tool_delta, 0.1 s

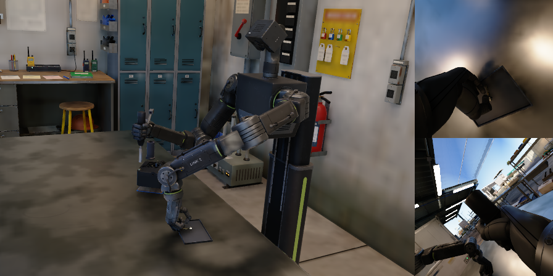R -202 427 1511, 65 -8 -76, -76 -16 -63, 0, tips 30 54 86, 16 29 61, 5 27 61, -7 24 58, -18 23 57. L -26 680 1237, 72 67 18, 58 -72 39, 0, tips 14 -29 91, 16 -46 90, 5 -36 62, -8 -34 55, -18 -33 50. Base. Camera 699, 2 28 96, 100 -6 0

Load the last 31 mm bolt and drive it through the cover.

R500501500500500500500t498509494i502509482m500509486r499511485l499511480 L502498503491489520502t500500500i499495502m500500500r500500500l500500500 B500500500
